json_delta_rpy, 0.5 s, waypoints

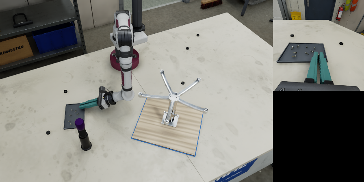R 229 -331 21, -40 -84 -36, -90 43 0, 5. Camera 1041 -421 1014, -59 28 -75, 43 90 0

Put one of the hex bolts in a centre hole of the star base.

{"arm": {"position": {"x": 14.3, "y": 20.0, "z": 112.9}, "rotation": {"roll": 1.7, "pitch": -2.8, "yaw": -2.3}, "grip": 0.06}}
